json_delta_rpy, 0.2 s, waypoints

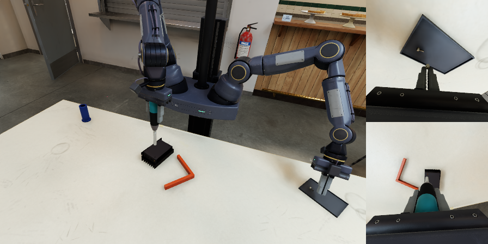R 487 -49 1009, 2 -1 -100, -18 -98 0, 33. L 408 602 804, 47 -4 -88, 9 100 0, 3. Base. Camera 1037 223 1420, -78 -24 -57, -33 94 6

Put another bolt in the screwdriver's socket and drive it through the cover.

{"right": {"position": {"x": 0.0, "y": 0.2, "z": 1.0}, "grip": 0.00}, "left": {"position": {"x": -0.2, "y": 0.7, "z": 8.8}, "rotation": {"roll": 0.0, "pitch": -0.1, "yaw": 0.0}, "grip": 0.00}, "base": {"forward": 0.0, "left": 0.1, "turn_left": 0.0}}
